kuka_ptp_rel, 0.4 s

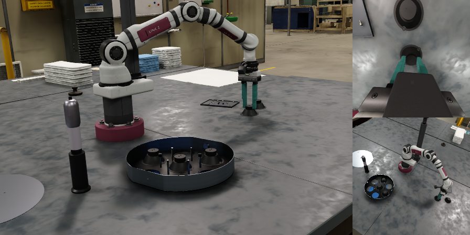R joints -71 61 62 -18 67 -50, 177 498 36, 1 0 -100, 98 22 0, 30. Camera 1169 -741 435, -73 63 -27, 66 75 -5

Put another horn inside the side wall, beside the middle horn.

PTP_REL {A1 1.46, A2 -5.40, A3 4.47, A4 -0.31, A5 1.04, A6 -0.29}
GRIP(19.8)
